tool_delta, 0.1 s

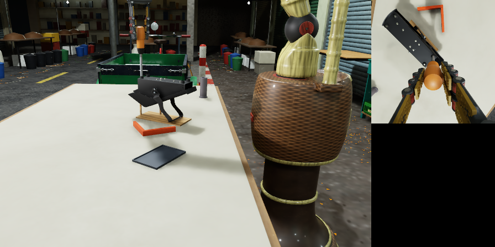R -183 48 1284, 0 100 0, -92 0 -38, 36. Base. Camera 400, 0 31 95, 100 -1 0

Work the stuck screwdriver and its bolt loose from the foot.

R500500497501501500484 B500500500
